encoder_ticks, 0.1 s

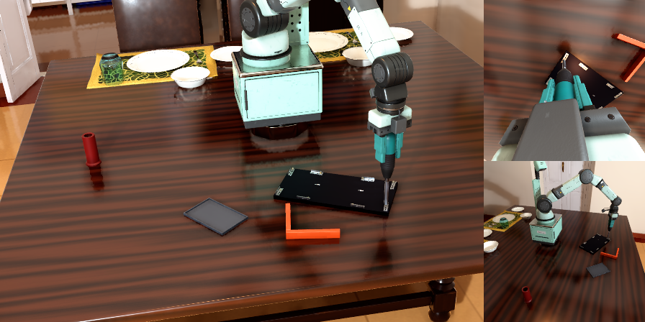R joints -25 54 -6 77 7 50 0, 548 178 163, 0 0 -100, 28 -96 0, 35. Camera 1885 -324 947, -87 9 -49, 14 99 -6
1769,2657,1975,2926,2126,2615,2045,35

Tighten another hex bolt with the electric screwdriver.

1768,2658,1974,2923,2125,2617,2046,25
